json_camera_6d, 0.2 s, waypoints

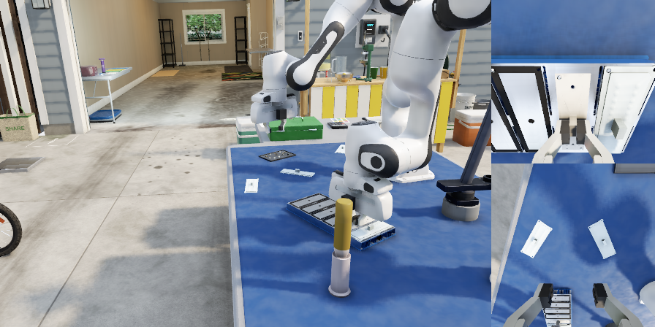R 113 -134 1492, 3 95 32, 83 -20 51, 47. L 319 160 1116, 3 94 33, 54 26 -80, 7. Camera 1322, -3 -95 -33
{"right": {"position": [0.113, -0.134, 1.492], "rotation": [-0.550, -0.250, 0.797, 0.834, -0.203, 0.512], "gripper": 0.047}, "left": {"position": [0.319, 0.160, 1.116], "rotation": [0.838, -0.202, 0.506, 0.544, 0.258, -0.798], "gripper": 0.007}}

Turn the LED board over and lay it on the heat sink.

{"right": {"position": [0.113, -0.134, 1.492], "rotation": [-0.553, -0.239, 0.798, 0.833, -0.197, 0.518], "gripper": 0.047}, "left": {"position": [0.319, 0.160, 1.115], "rotation": [0.839, -0.198, 0.507, 0.544, 0.252, -0.801], "gripper": 0.022}}
